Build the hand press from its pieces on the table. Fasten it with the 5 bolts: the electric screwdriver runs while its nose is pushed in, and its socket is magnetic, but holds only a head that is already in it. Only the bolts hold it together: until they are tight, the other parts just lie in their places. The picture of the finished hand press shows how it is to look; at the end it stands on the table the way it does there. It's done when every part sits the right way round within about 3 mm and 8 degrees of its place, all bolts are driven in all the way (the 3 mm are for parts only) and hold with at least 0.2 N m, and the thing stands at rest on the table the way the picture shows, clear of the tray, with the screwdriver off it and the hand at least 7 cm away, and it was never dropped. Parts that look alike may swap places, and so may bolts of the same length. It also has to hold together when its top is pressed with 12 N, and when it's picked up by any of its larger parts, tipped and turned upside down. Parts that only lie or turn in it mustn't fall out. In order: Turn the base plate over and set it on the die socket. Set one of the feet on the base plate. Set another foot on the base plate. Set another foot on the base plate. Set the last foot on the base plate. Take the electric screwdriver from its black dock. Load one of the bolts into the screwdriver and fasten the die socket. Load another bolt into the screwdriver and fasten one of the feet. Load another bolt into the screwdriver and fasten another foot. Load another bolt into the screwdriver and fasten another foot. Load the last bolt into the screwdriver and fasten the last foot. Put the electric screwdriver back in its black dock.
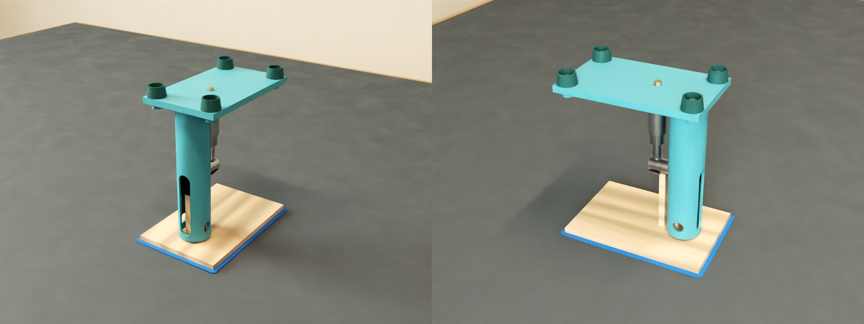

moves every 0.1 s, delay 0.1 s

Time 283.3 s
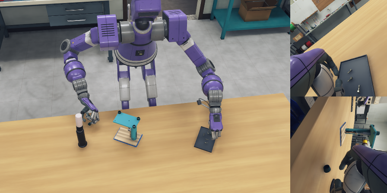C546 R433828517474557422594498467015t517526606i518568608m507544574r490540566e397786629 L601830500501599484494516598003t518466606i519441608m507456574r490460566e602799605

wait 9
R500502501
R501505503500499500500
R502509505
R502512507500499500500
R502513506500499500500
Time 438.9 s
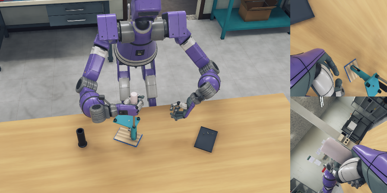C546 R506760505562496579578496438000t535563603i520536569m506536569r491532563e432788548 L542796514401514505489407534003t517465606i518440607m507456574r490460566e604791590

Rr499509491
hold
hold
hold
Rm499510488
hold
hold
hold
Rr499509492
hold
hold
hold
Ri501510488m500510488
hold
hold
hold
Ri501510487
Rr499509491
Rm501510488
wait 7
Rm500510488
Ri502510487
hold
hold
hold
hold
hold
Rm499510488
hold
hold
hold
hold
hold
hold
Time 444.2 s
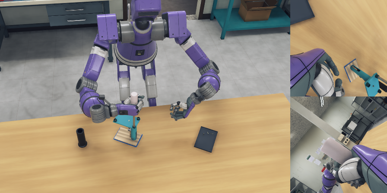C546 R506760505562497579579496438000t535563603i520537570m506536569r491532563e432788548 L542796514401514505489407534003t517465606i518440607m507456574r490460566e604791590

Rm499509488
Ri501509486
R501503500
hold
R501503499
R501503498
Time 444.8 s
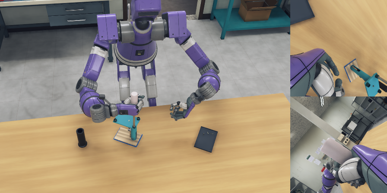C546 R506760506562498579579496438000t535563603i520536569m505536569r491532563e432788548 L542796514401514505489407534003t517465606i518440607m507456574r490460566e604791590

hold
R500503499
R499503499m500510488
Ri501510487
R499504499
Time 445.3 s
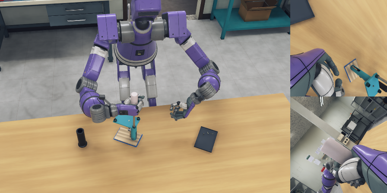C546 R506761505562497579579497438000t535563603i520536569m505536569r491532563e432788548 L542796514401514505489407534003t517465606i518440607m507456574r490460566e604791590

hold
hold
R501503499
hold
R501503500r499509492
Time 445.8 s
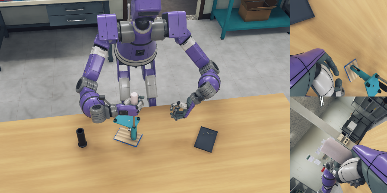C546 R506761505562497579579496438000t535563603i520536569m505536569r491532563e432788548 L542796514401514505489407534003t517465606i518440607m507456574r490460566e604791590

hold
R500503500
Rm501510488
hold
hold
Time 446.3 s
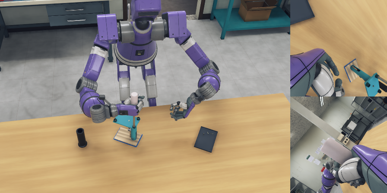C546 R506761505562498579579496438000t535563603i520536569m506536569r491532563e432788548 L542796514401514505489407534003t517465606i518440607m507456574r490460566e604791590

R500503500
hold
Rm500510488
R500503500i502510487
hold
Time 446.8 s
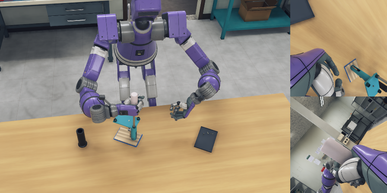C546 R506761505562498579579496438000t535563603i520536569m506536569r491532563e432788548 L542796514401514505489407534003t517465606i518440607m507456574r490460566e604791590

R500503500502500500500
hold
R500503499
hold
Rm499510488
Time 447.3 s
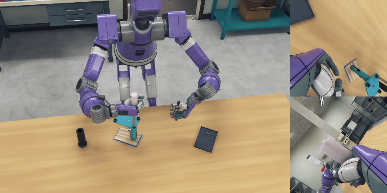C546 R506761505561498579579496438000t535563603i520536569m506536569r491532563e432788548 L542796514401514505489407534003t517465606i518440607m507456574r490460566e604791590

hold
hold
hold
R500503500
hold
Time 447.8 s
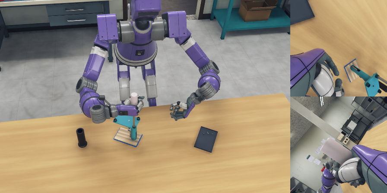C546 R506761505562498579579496438000t535563603i520536569m505536569r491532563e432788548 L542796514401514505489407534003t517465606i518440607m507456574r490460566e604791590

R501503499m500510488
R501503499i501510487
hold
R500503500
hold
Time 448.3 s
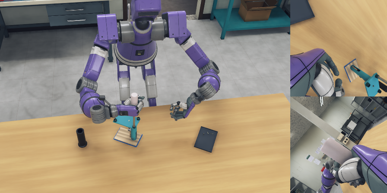C546 R506762505562498579579497438000t535563603i520536569m505536569r491532563e432788548 L542796514401514505489407534003t517465606i518440607m507456574r490460566e604791590

hold
R500503500
hold
hold
Rm501510488
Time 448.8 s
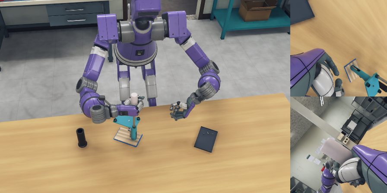C546 R506762505561498579579496439000t535563603i520536569m505536569r491532563e432788548 L542796514401514505489407534003t517465606i518440607m507456574r490460566e604791590

hold
hold
hold
hold
Ri502510488 L501500500501500500500
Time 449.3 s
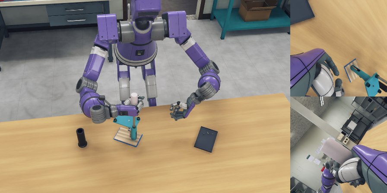C546 R506762505561498579579496438000t535563603i520536569m506536569r491532563e432788548 L542796514401514505489407534003t517465606i518440607m507456574r490460566e604791590

R500502499m500510488 L503501500504501499500
R500500498 L506502500507501497500
R500498498 L511504499513502495500
R500497499 L516506500518502492500
R500495499 L518506500521503490500
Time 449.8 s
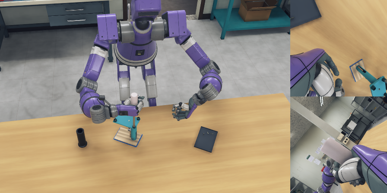C546 R506761505561497579579497438000t535563603i520537569m506536569r491532563e432788548 L546798514402518510484403520003t517465606i518440607m507456574r490460566e604788587

R500492499 L519506500522503489500e500475475
R499488500 L519505500522502488500e502470475
R499488500i501510487m499510489 L521506500521501486500e501468476
R499486500 L520507499520501485500e497469476
R500486500 L520507499519501484500e493470476
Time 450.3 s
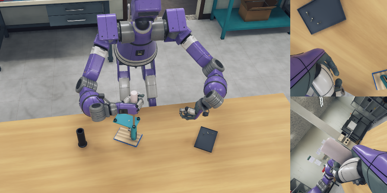C546 R506756505562496579579497438000t535563603i520537570m505536569r491532563e432787547 L557802515408533523463409482003t517465606i518440607m507456574r490460566e604774574

R500490500 L520508499518501482500e489472476
R500493500m500510488 L519509499516501481500e488470477
L519511499515500480500e485468478
L520511499513499479500e482470479
L522512499511498478500e478476480
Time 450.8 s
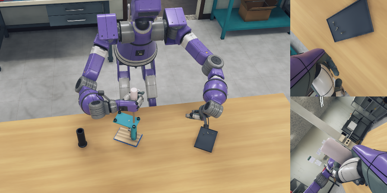C546 R506752505562496579579497438000t535563603i520537570m505536569r491532563e432785546 L568807515423552537436436457003t517465606i518440607m507456574r490460566e598758562

L522512499509498477500e477484483
Rm501510488 L521511499507497476500
L521512500505496475500e484495490
L521511501502496475500
L521511501499495475500
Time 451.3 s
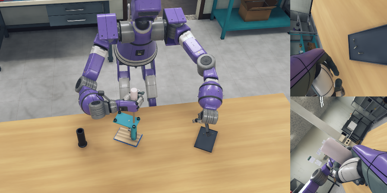C546 R506753505562496579579497438000t535563603i520537570m506536569r491532563e432785546 L581814515448575541420475446003t517465606i518440607m507456574r490460566e588750553

L520511501497494476500
L519512500496493477500
L518512499493492477500
L517511499492492478500
L517511499490491479500
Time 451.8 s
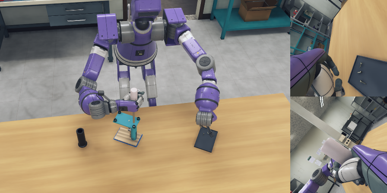C546 R506752505562496579579497438000t535563603i520537570m506536569r491532563e432785546 L592821514481594529423504436003t517465606i518440607m507456574r490460566e587751553

L514513499490490481500
L511515499490491483500
L506515500492493487500
Rm500509487 L503512500495495492500e496504499
L500509500497497495500
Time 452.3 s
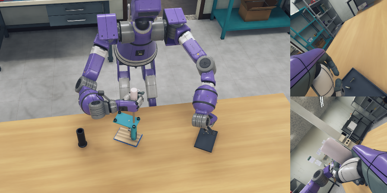C546 R506752505562496579579497438000t535563603i520537570m506536569r491532563e432785546 L599828513507599513438514423003t517465606i518440607m507456574r490460566e588753554

L500504500
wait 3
Ri502509487
Rr499509491
hold
hold
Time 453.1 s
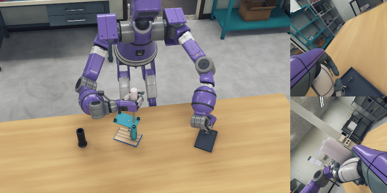C546 R506753505562496579579497438000t535563603i520537569m506536569r491532563e432785546 L599830513510599511439515422003t517465606i518440607m507456574r490460566e587754554

hold
Rm499510488
hold
hold
Rm500510488
hold
hold
hold
hold
hold
Rr500509492
hold
hold
Rm501510489
hold
Rr499509492
hold
hold
Rm500510488
Ri501510487
hold
hold
hold
hold
hold
hold
hold
Rm499510488
hold
hold
hold
hold
hold
Rm500510488
hold
hold
Rm501509488
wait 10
L501501499
Rm500509488 L503503498
Rr499509491 L506507496
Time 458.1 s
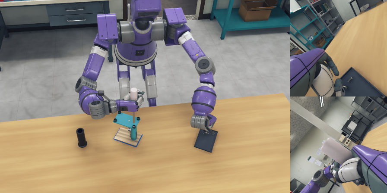C546 R506752505562496579579497438000t535563603i520537569m506536569r491532563e432785546 L600830513510599511439515422003t517465606i518440607m507456574r490460566e587754553

L508510495500501500500
Ri502509486 L508511495
L506511496500501500500
L503509498
L501506499
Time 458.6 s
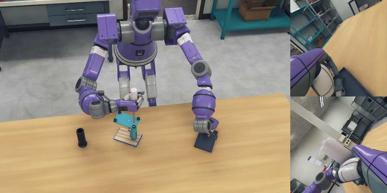C546 R506753505562496579579497438000t535563603i520536569m506536569r491532563e432785546 L603835510509599511439515422003t517465606i518440607m507456574r490460566e582760552

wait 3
Ri501510487r499509492
Rm499510488
hold
L500501500
hold
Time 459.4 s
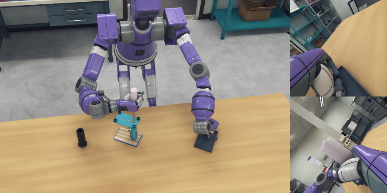C546 R506753505562496579579497438000t535563603i520536569m505536569r491532563e432785546 L603837510510599511438515423003t517465606i518440607m507456574r490460566e581761552

L500501501
Rm500510488 L500501501t500501501i500500501
L500502500t500501500
Rm501510488 Lt500498499i500502499m500500499r500500499
Ri502510487 Lt501496498i501505497m500500497r500500497
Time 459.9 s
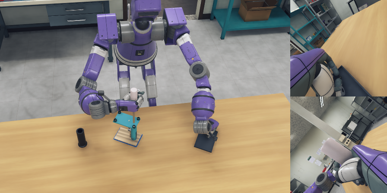C546 R506752505562496579579497438000t535563603i520536569m505536569r491532563e432785546 L603837510510599511438515423002t517465606i518440608m507456574r490460566e581761552

Lt501494498i501506497
Lm500500497r500500497
L501501500t500496499i500503499m500500497r500500497
L500502500m500500497
Lt500501501i500500501m500500497r500500497
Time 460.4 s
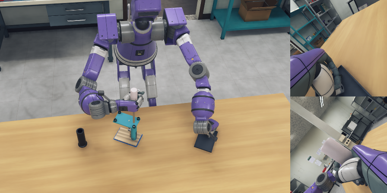C546 R506752505562496579579497438000t535563603i520536569m506536569r491532563e432785546 L604837510510599511438515423000t518459603i519445605m507456570r490460562e580762552

Lt500501502m500500497r500499498
hold
Rr500509492 Lt500499500i500502499
L499502499499500501500t500498500i500503499
L498502498498500502500i501504499r500499499
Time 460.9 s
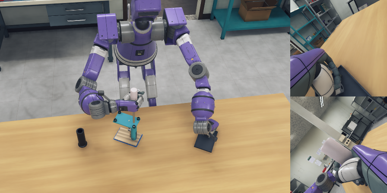C546 R506752505562496579579497438000t535563603i520536569m506536569r491532563e432785546 L604838510510599511438515423000t518459604i519445606m507456566r490459559e580762552

L497502497497500503500t501497500i501505498m500499499
L497502497t501498500r500499498
L498502498499500501500t500500501i500503499r499500500
Lm500500501r500501501
Lm500501502r500501502
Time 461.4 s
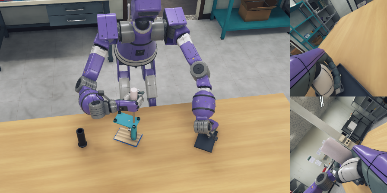C546 R506752505562496579579497438000t535563603i520536569m506536569r491532563e432785546 L603838509507599507438510422000t518459604i519445607m507455565r490458558e581761552

Rm499510488r499509492
hold
hold
Le504531513
hold
Rm500510488 Lt500499500
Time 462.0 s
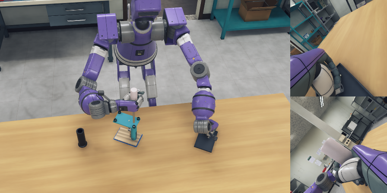C546 R506752505562496579579497438000t535563603i520536569m505536569r491532563e432785546 L602838508506600507437510423000t518459604i519445607m507456567r490459559e582763553

hold
hold
hold
hold
Rm501510488
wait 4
Lt501499500
Ri501510488
Rm500510488
hold
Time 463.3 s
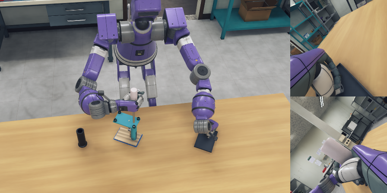C546 R506752505562496579579497438000t535563603i520537569m506536569r491532563e432785546 L602838509507600507438510422000t518459605i519446607m507456567r490459559e583768555

hold
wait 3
R503499502 L500499501500500501500
R508497505500499500500 L500494501500501502500
R517495509500498500500 L501488501501503505500
R525493513500497499500m499510488 L501484501502506509500t500498500
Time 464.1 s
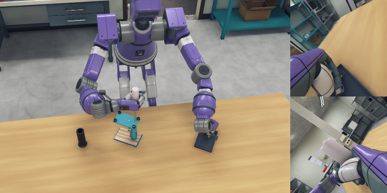C546 R508752506561495579579497439000t535563603i520537570m506536569r491532563e432785546 L602836509505600507437509423000t518460605i519446607m507456567r490459559e585768556

R532492516501496499500 L500485502503509514500t500497499i501503498
R536492517501496499500i502510487e517502496 L500489503503512518500t500496499i501504498m500499499r500500499
R537491518501496499500 L499492505503513521500t500496498i501505497m500499498r500499498
R538489519501496499500 L498493506503513522500t501495498i501506497
R537489519501496498500m500510488 L498494506502513521500m500500498r500499498
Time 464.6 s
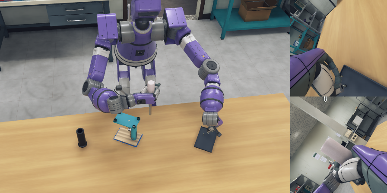C546 R526747515554492583584497445000t535563603i520537570m505536569r491532563e441787544 L601829511476596514423491437000t518459605i519446607m507455565r490458558e594764560

R536490518501496498500 L498494506501513521500t500494497i501506496m500500498
R536490518501497499500 L497493507501512522500
R537490518501497499500 L496492507500512523500r500500499
R535491517501496499500m501510488e523496497 L497493506499512523500
R532492516501497499500 L497493505498511522500
